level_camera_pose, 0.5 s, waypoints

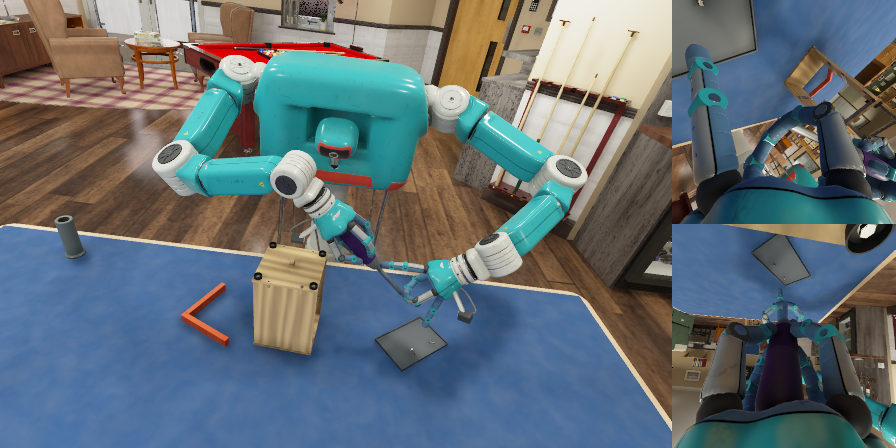R 106 458 597, 70 71 -8, 53 -44 73, 25, tips 0 -20 123, 18 0 123, 0 19 122, -19 0 123. L 208 561 586, -73 68 7, -21 -12 -97, 0, tips 0 4 111, 87 0 116, 0 -4 110, -86 0 116. Base. Camera 695, 6 55 83, 99 -11 0
R526615399570571492553456573025t500500500i500500500m500500500r500500500 L552640397427568507479488403000t500500500i500500500m500500500r500500500 B500500500

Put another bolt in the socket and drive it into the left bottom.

R526614399571570491553456573010t500519490i471498482m499473483r531498480 L557645396t500498498i502500498m500502499
